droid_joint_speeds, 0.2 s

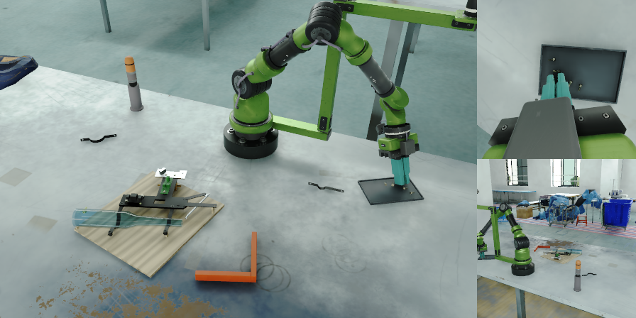R joints -64 41 40 113 -93 51 98, 19 456 20, 30 32 -90, 73 -68 0, 7. Camera 1054 430 787, -73 -33 -60, -41 91 0

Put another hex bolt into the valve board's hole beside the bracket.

[0.00, 0.00, 0.00, 0.00, 0.00, 0.00, 0.00, 0.99]
